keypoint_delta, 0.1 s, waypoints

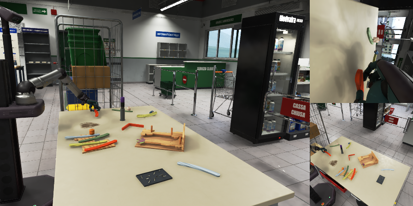R -555 549 2008, 37 64 -67, 88 -1 47, 12, tips 17 28 107, 18 65 107, 6 45 63, -10 43 56, -22 41 51. Base. Camera 573, 1 22 98, 100 -3 0

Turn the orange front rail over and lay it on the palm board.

R501492500508502506488502495t501510496i501490495m500500500r500500500l501499501 B500499500
